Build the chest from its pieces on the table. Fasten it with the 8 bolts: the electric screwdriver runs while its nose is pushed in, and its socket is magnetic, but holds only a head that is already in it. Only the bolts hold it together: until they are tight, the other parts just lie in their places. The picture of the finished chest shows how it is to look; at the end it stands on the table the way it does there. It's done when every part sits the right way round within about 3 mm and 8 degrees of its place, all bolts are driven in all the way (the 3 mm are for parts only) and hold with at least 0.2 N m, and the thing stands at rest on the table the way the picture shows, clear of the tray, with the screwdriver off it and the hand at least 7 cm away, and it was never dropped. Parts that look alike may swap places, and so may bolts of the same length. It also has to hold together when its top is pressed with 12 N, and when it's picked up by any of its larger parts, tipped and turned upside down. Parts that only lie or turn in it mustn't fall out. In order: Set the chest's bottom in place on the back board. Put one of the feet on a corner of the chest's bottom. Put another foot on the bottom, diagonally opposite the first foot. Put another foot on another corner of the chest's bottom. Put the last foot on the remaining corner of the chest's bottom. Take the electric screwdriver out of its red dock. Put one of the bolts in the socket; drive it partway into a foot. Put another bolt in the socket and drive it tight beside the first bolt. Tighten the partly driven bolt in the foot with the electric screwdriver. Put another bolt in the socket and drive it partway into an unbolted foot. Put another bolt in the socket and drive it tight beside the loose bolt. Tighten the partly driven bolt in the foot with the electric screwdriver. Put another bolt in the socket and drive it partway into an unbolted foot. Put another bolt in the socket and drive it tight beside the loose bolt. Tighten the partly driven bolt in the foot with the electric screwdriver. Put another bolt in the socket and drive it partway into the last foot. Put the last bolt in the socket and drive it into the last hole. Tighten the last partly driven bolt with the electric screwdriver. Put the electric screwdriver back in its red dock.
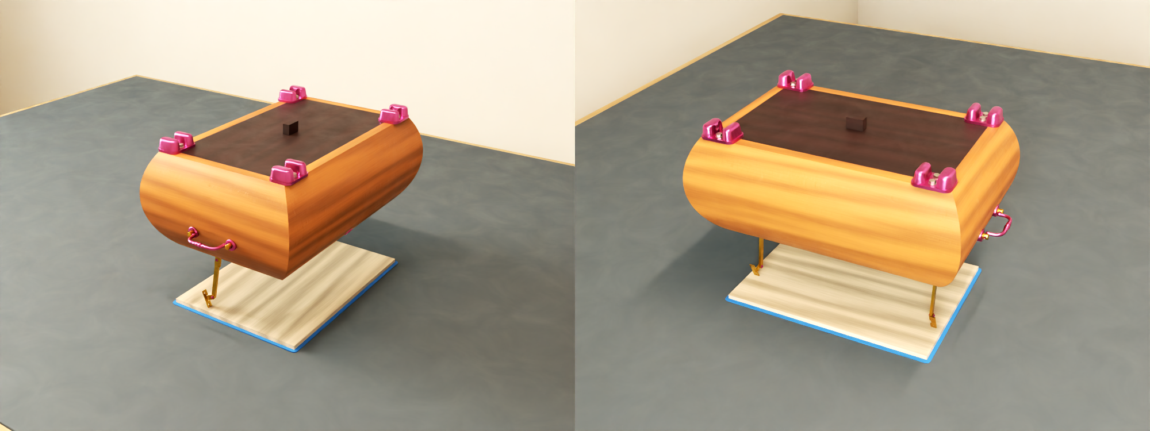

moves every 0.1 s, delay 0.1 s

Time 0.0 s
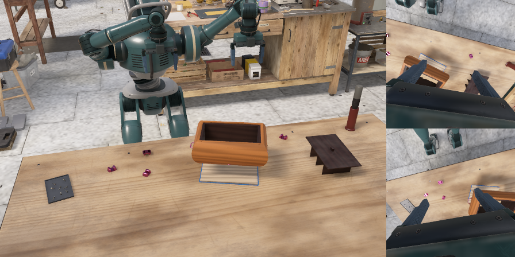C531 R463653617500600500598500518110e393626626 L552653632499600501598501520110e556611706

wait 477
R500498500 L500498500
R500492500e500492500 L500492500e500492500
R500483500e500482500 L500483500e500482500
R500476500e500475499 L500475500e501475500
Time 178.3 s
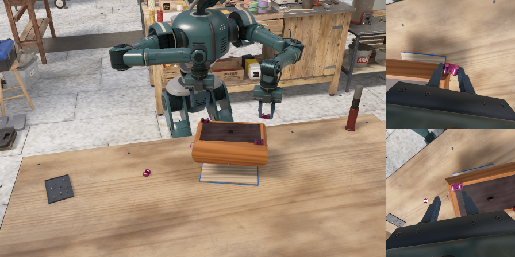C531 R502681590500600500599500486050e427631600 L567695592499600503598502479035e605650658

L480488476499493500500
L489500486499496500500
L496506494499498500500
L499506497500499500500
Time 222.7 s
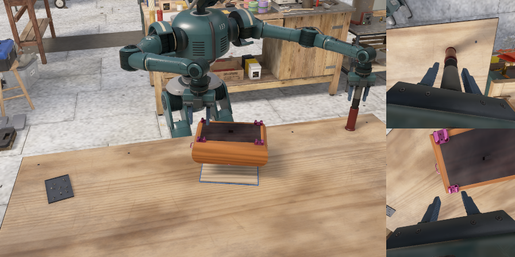C531 R501680557500600500599500486050e437631597 L682707646499600501599501488054e635651704

L500501500500500500460
L500501500500500500460
L500500500500500500460
L500500500500500500460
L500500500500500500464
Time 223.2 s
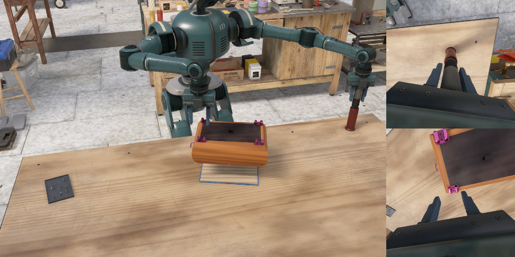C531 R501680557500600500599500486050e437631597 L682707646499600501599501488036e635651704

L500500500
hold
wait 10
L500493500
L500484500
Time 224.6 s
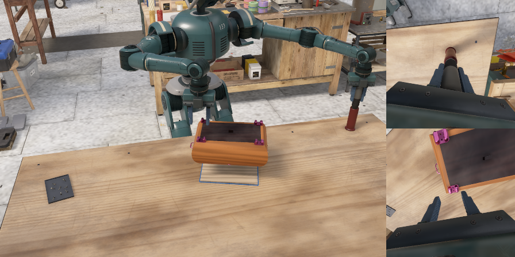C531 R501680557500600500599500486050e437631597 L682707646499600501599501488032e635651704

L500470500
L500459500e502482500
L500454500
L500453500
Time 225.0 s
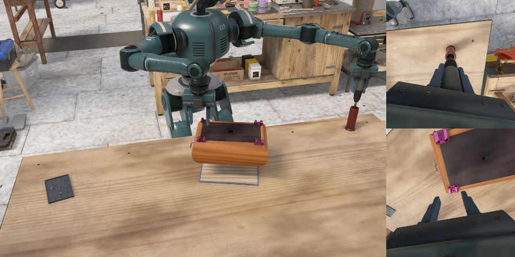C531 R501681557500600500599500486050e437631597 L682694646499600501599501488032e635646704

L498453500
L495453500
L487453500
L477454501
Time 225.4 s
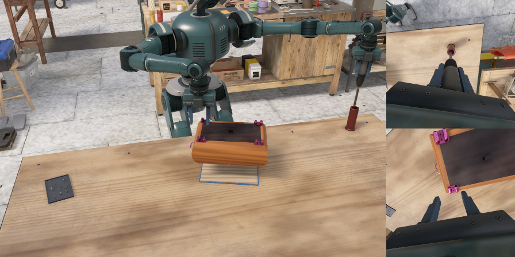C531 R501680557500600500599500486050e437631597 L681675646499600501599501489032e635639703

L470456503e502486513
L468457504
L469459504e499479511
L471462504e497473512
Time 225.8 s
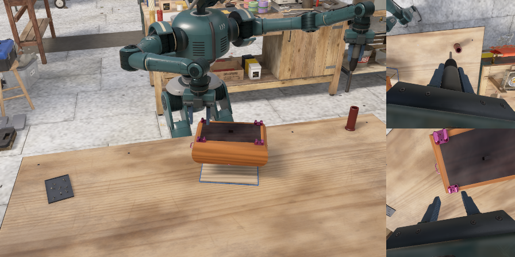C531 R501680557500600499599500486050e437631597 L669656647500600501599501488032e635633707

L477470504e496474510
L485480503
L492490501e498490503
L496495500
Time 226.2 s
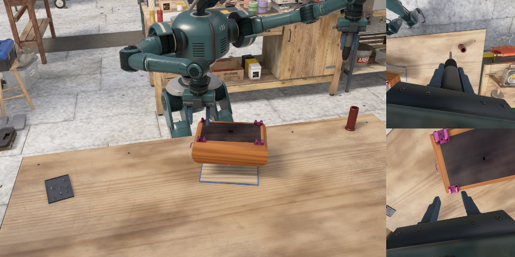C531 R501680557500600500599500486050e437631597 L661645648499600501599501488032e634624711

L498497500
L499497500
hold
hold
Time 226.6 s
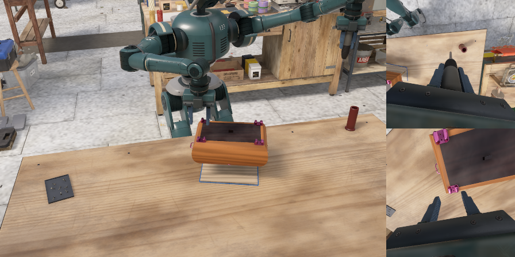C531 R501680557500600500599500486050e437631597 L660644648499600501599501488032e634622711

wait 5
B500498499
B499494498
B497488495
B496482493
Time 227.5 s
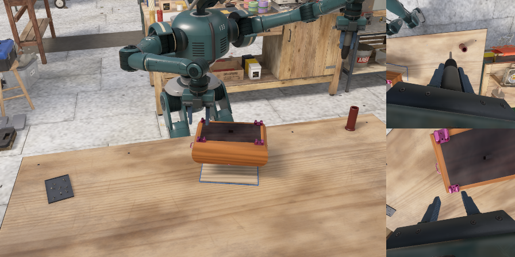C531 R500680556500600500599500486050e436631597 L659644648499600501599501488032e633622710

L498498500 B495477490
B494472489
B492468487
B492466486
